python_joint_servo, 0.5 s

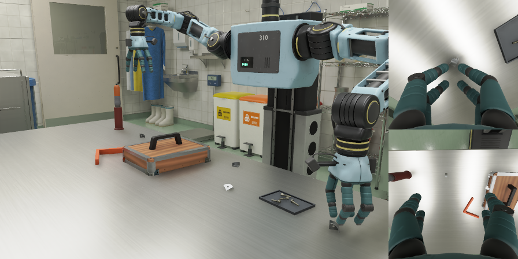R joints 25 114 -16 113 -66 92 105, 352 -435 307, 0 0 -100, 0 100 0, 112, tips 19 -66 131, 19 66 131, -19 66 131, -19 -66 131. L joints 64 80 -85 82 -92 68 -125, 423 519 37, 0 0 -100, -60 -80 0, 15, tips 19 16 131, 19 -16 131, -19 -16 131, -19 16 131. Torso joints 673. Base. Camera 1079 830 366, -61 -76 -22, -78 63 -1
right.servo_j([0.442, 1.986, -0.272, 1.977, -1.147, 1.601, 1.836])
right.gripper.move(0.112)
right.move_thumb(0.019, -0.066, 0.131)
right.move_index(0.019, 0.066, 0.131)
right.move_middle(-0.019, 0.066, 0.131)
right.move_ring(-0.019, -0.066, 0.131)
left.servo_j([1.115, 1.397, -1.490, 1.437, -1.602, 1.194, -2.175])
left.gripper.move(0.015)
left.move_thumb(0.019, 0.016, 0.131)
left.move_index(0.019, -0.016, 0.131)
left.move_middle(-0.019, -0.016, 0.131)
left.move_ring(-0.019, 0.016, 0.131)
torso.move(0.673)
base.move(0.000, 0.000, 0.000)

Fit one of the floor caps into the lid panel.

left.servo_j([1.090, 1.360, -1.498, 1.390, -1.601, 1.160, -2.183])
left.gripper.move(0.016)
left.move_ring(-0.019, 0.016, 0.132)
